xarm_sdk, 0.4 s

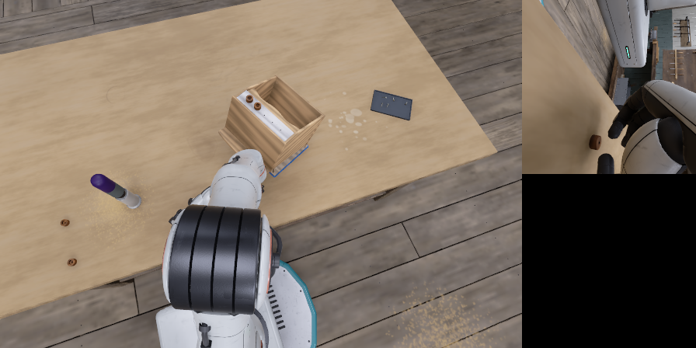R 409 63 24, 37 64 -68, -87 50 0, 14, tips 24 42 154, 25 92 157, 9 62 105, -14 57 94, -30 55 85. Base. Camera 196 -93 838, 32 -13 -94, -32 -95 3
arm.set_servo_cartesian([408.7, 62.8, 23.8, 179.7, 47.5, -120.2])
arm.set_gripper_position(85)
arm.move_thumb(24.2, 41.9, 154.2)
arm.move_index(24.5, 91.6, 156.8)
arm.move_middle(9.1, 61.9, 105.3)
arm.move_ring(-13.9, 57.1, 93.9)
arm.move_little(-30.0, 55.3, 84.6)
base.move(0.0, 0.0, 0.0)

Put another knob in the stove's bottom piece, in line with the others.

arm.set_servo_cartesian([408.5, 62.3, 6.5, 179.9, 50.2, -120.1])
arm.set_gripper_position(83)
arm.move_thumb(24.2, 42.9, 154.8)
arm.move_index(24.5, 89.9, 156.8)
arm.move_middle(8.3, 62.1, 105.2)
arm.move_ring(-14.0, 57.2, 94.0)
arm.move_little(-29.9, 55.6, 84.1)
base.move(0.0, -0.1, 0.0)
